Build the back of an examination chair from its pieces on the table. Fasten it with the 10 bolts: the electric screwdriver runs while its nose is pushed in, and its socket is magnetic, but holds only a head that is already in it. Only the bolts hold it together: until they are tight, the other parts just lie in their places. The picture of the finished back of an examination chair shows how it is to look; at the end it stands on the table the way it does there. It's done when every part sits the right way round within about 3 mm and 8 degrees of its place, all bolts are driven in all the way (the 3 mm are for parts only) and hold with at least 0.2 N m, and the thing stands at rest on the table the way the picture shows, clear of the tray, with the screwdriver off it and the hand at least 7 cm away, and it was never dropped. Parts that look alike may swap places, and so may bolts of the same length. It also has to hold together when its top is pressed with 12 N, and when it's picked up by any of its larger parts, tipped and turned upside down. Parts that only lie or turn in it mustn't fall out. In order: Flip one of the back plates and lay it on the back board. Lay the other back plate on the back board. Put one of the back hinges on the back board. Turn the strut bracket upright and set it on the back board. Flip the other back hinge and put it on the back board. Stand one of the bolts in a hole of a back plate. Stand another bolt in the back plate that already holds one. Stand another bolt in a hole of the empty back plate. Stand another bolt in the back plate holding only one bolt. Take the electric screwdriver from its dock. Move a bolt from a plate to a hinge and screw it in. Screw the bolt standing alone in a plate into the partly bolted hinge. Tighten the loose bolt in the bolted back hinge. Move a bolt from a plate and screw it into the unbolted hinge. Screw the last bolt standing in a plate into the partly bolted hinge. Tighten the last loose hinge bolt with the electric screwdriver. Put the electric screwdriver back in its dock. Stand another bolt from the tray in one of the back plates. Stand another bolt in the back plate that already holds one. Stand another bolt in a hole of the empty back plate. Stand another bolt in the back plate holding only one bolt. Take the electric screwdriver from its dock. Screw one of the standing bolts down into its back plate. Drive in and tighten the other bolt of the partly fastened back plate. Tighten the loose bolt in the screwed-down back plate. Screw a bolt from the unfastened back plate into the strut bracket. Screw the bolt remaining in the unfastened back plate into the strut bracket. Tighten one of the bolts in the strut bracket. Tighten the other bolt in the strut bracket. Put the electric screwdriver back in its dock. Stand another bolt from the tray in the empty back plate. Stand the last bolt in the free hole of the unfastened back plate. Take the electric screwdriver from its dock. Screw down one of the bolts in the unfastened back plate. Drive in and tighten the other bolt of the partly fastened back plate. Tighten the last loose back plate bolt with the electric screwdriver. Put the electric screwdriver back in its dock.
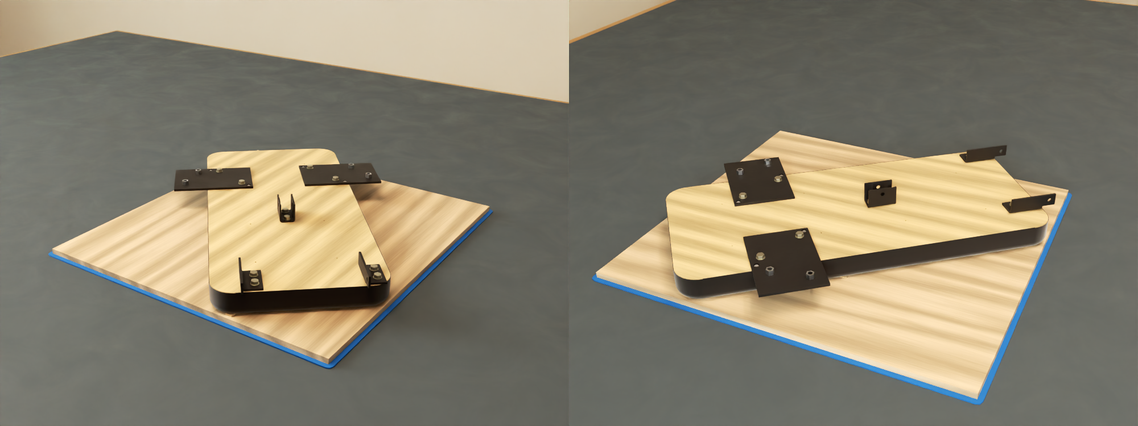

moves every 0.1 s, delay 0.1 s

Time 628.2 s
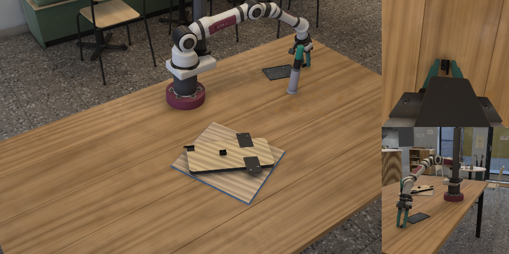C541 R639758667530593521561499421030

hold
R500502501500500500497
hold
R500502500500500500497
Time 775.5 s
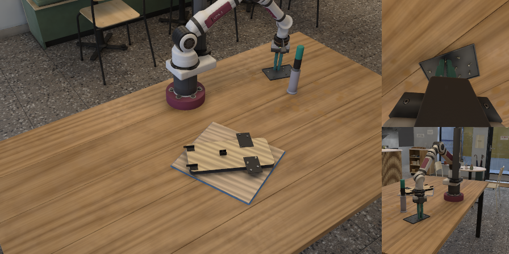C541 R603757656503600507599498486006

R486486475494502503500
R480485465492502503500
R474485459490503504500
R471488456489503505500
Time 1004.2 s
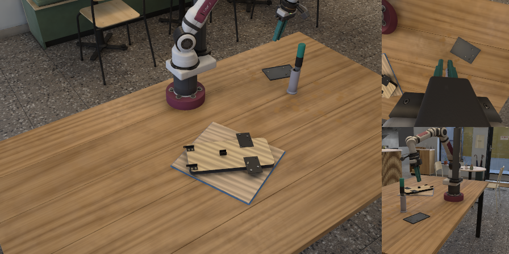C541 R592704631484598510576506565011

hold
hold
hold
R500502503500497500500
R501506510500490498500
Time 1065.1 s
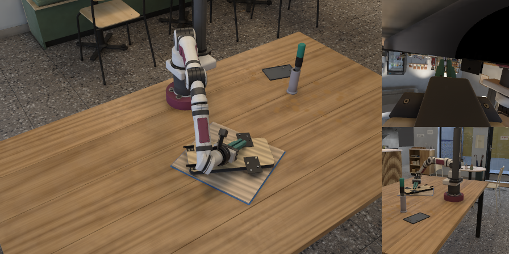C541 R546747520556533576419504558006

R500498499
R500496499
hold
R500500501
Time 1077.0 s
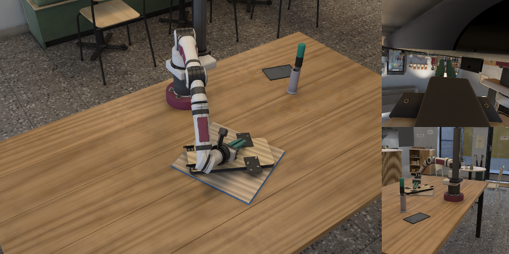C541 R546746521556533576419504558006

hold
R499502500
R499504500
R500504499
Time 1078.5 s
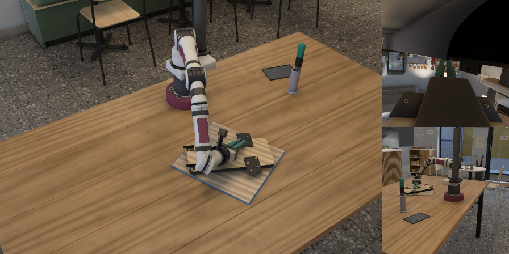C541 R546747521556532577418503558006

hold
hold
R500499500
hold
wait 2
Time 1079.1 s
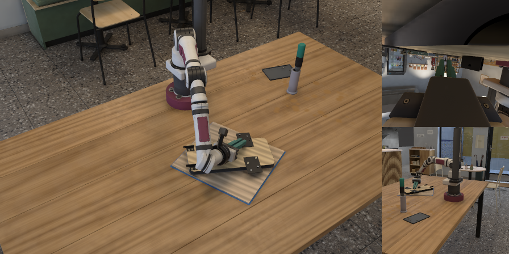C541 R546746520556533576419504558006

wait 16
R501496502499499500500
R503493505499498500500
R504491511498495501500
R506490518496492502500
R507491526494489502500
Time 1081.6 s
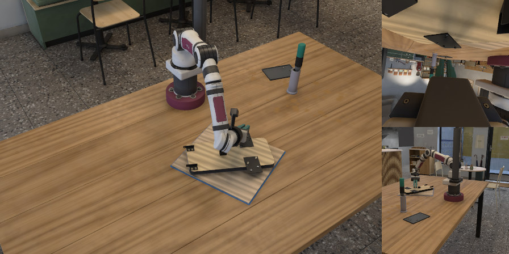C541 R550740536537545581408507538006

R502496532492483501500
R502497531492483500500
R502497530492484500500
R502498528492484500500
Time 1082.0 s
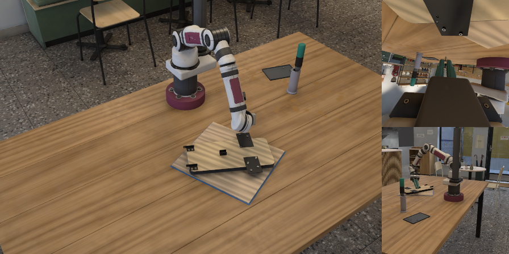C541 R552738550516556582401509513006

R502500526492483499500
R503501525492483498500
R503501524492484498500
R503501522492484498500
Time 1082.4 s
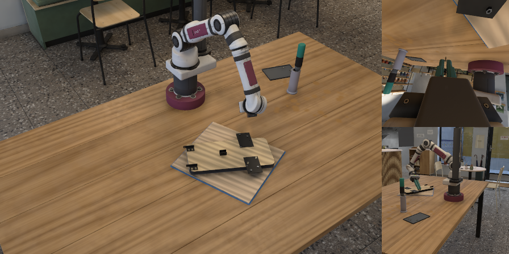C541 R553738560499565576401510490006

R505501520493484498500
R506501518493484497500
R506502517493484496500
R507502516493485496500
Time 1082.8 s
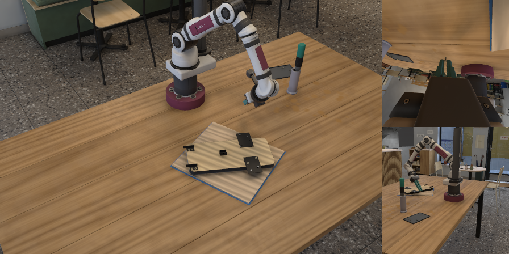C541 R554739570483573566407510465006

R508501515493485496500
R508501516493485495500
R509500516494484495500
R509500516494484495500
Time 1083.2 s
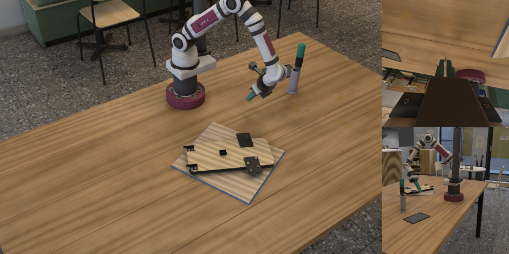C541 R558739577473583550421510440006

R510501516494485494500
R510501518495485494500
R510501519495485494500
R511501519495485493500
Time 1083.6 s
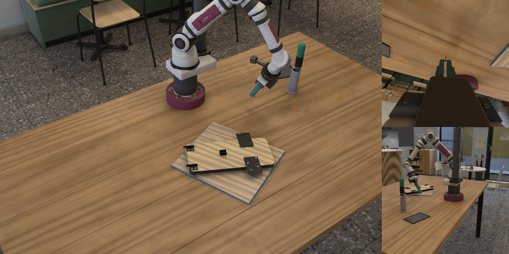C541 R562740584470588536436510424006

R511502519496484493500
R511503519496484493500
R512504519496485493500
R513504521497485493500
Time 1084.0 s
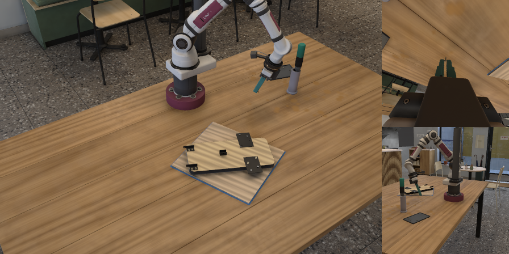C541 R567741592472593522457508410006

R514504523497484492500
R516504524498484492500
R518504526498484492500
R519505527498485492500
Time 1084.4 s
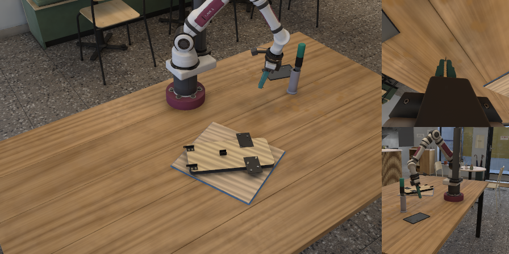C541 R574743603479597509484506401006

R520507529499485491500
R521507532500484491500
R521508535500484491500
R521509538500484491500
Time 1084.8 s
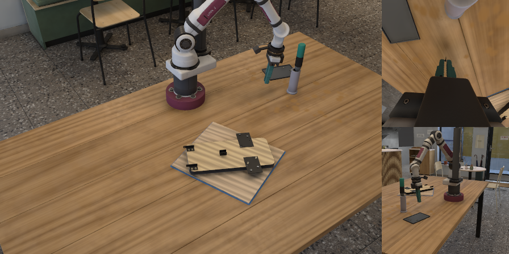C541 R582746615490599502509503400006

R518511539501485492500
R515512537501486493500
R513512532501488493500
R509511525502491494500
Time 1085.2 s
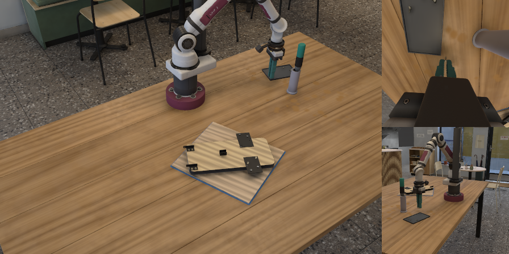C541 R590750632501600500532500405006

R505510518502494496500
R503509511501497498500
R502508506
hold
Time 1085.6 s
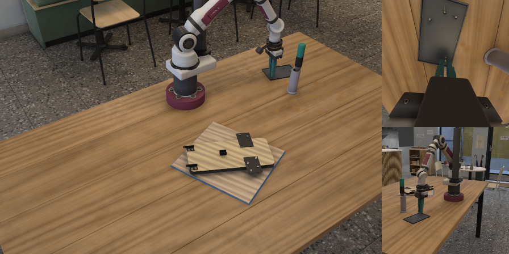C541 R593755640507600502541499409006

hold
hold
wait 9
R500500500500500500514
R500500500500500500505
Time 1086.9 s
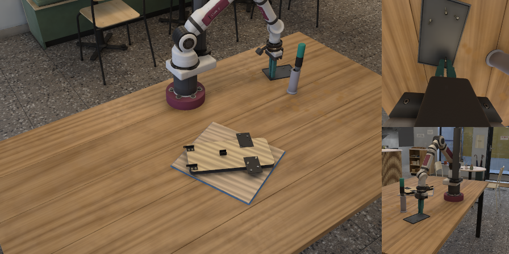C541 R594756640507600502541499409006

hold
hold
hold
R501497500
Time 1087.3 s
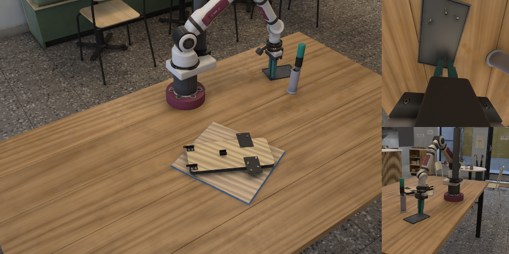C541 R594756640507600502541499409011

R501493500
R502488501
R503485502
R507485503500501500500
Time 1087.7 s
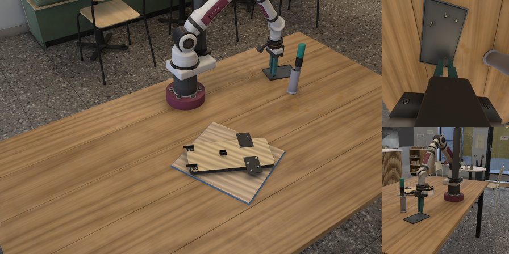C541 R594752641507600502541499409011

R509488504500503500500
R507496503
R504503501
hold
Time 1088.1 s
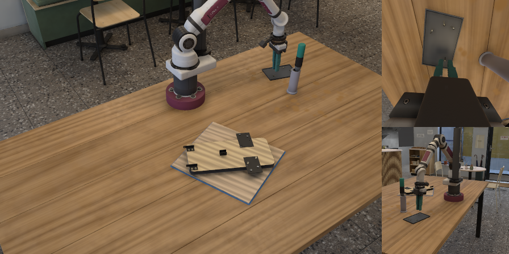C541 R597749642507600502539499408011

hold
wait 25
R500501500
R499502500
R497504499500499500500
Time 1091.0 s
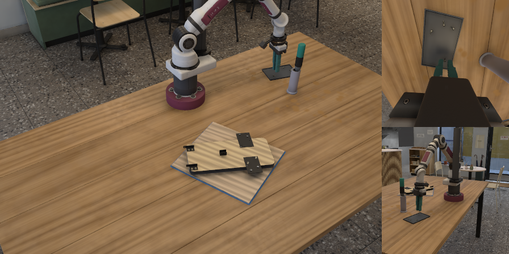C541 R597749642507600502539499408011

R494508497500497500500
R493511496500497500500
R494513498500497500500
R496513499
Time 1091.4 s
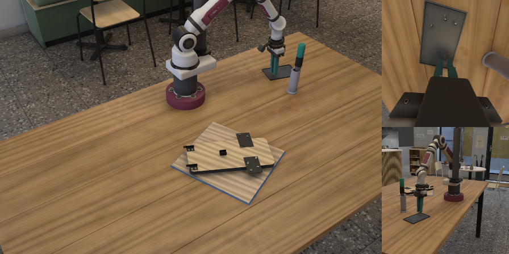C541 R595753641507600502542499409011

R499510499
R500506499
R501503500
hold
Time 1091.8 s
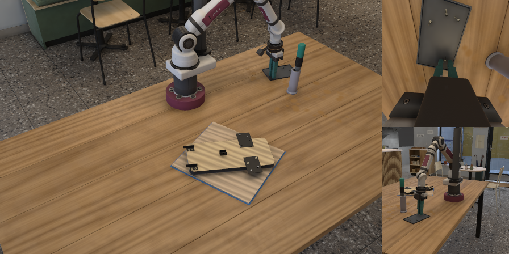C541 R594757641507600502543499410011

R500501500
R500501500500500500489
hold
hold
hold
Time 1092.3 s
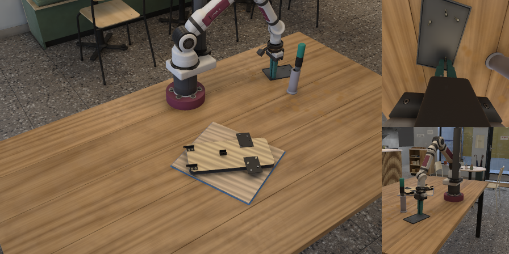C541 R595757641507600502543499410006

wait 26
R499498500
R498495498
R494490493498499501500
R488485485496498502500
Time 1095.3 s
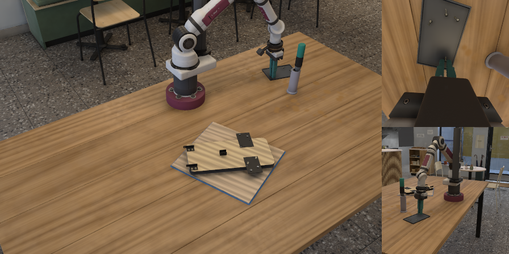C541 R594756640507600502543499410006

R482482476495498504500
R476483467493498506500
R470485462491497507500
R466487460490496508500
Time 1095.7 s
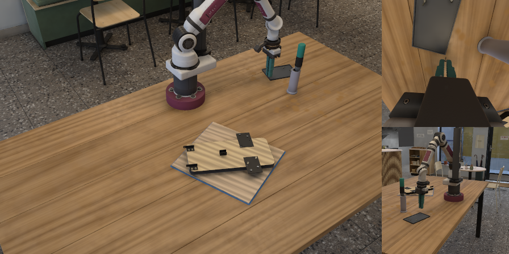C541 R587749630502600496546495411006

R464490458489496509500
R463492456489497509500
R464493454489496510500
R466492452488496511500
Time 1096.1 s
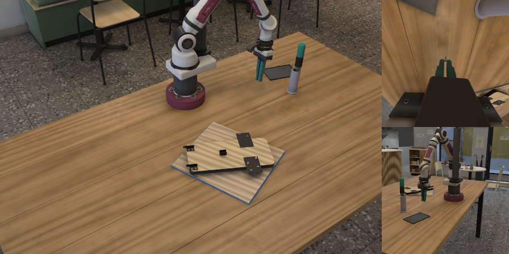C541 R574744615494598484551489415006

R468492452486496512500
R471493453486495513500
R475494453486495514500
R479493453486496514500
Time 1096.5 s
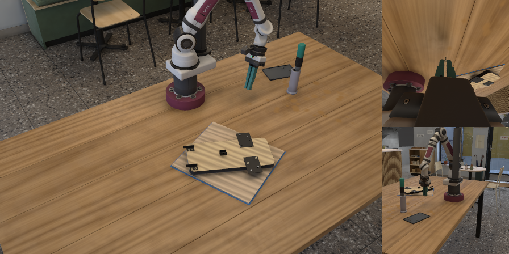C541 R558741592478591465560484421006

R482494453486496514500
R483495453486495514500
R485495454487495514500
R487496455487495514500
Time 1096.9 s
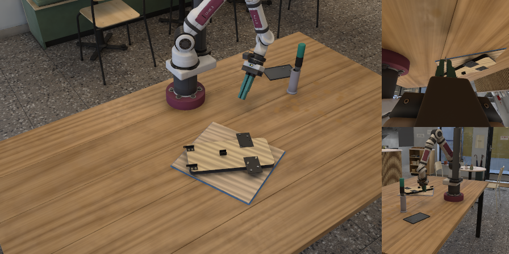C541 R550738572463577448568484428006

R490497453487495514500
R494497449488495514500
R499499447489495513500
R503501448490495512500
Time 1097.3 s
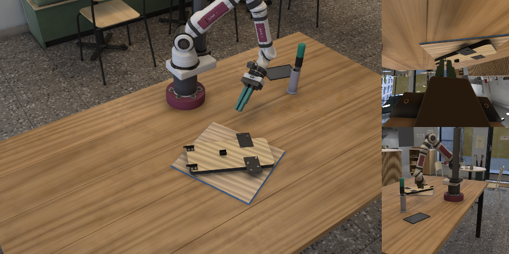C541 R546737552452558434575488435006

R504504449491495511500
R503507450492496510500
R503510456493497508500
R502513466494497506500
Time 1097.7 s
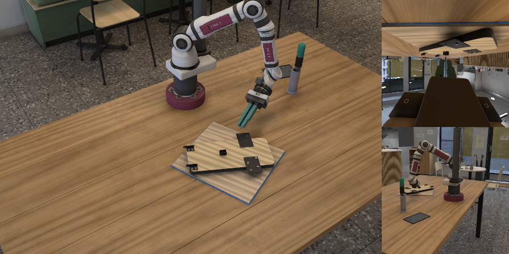C541 R547739530447541426579494440006

R501514477496498504500
R501513487498499502500
R500509495
R500505498500499500500
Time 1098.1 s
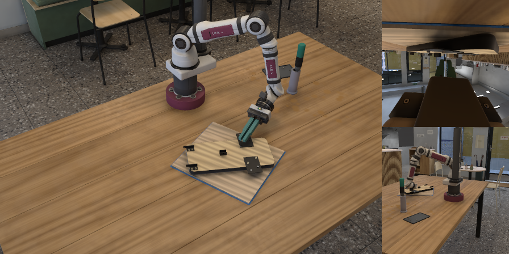C541 R548744519445533423581496441006

hold
hold
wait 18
R500501500
R499503500
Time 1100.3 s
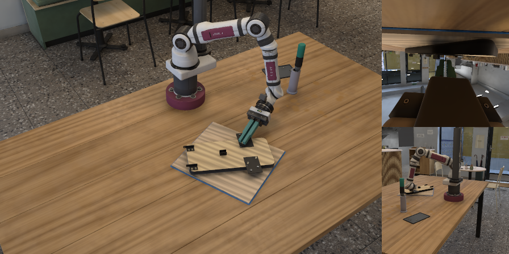C541 R548746518446533422581496442006

R499504500
R499504500
R500503500
hold
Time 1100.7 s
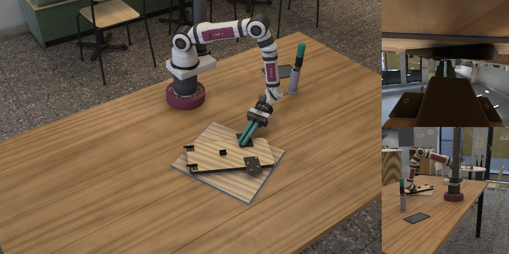C541 R547747518446533422581496442006

hold
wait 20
R500500500500500500514
R500500500500500500504
hold
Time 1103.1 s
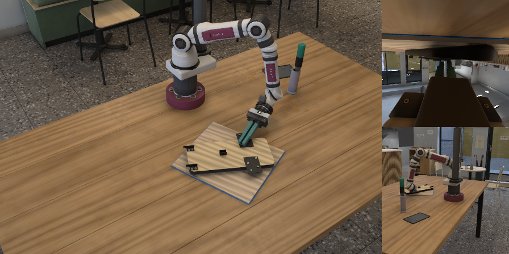C541 R548747518446533422581496442010

hold
hold
hold
hold
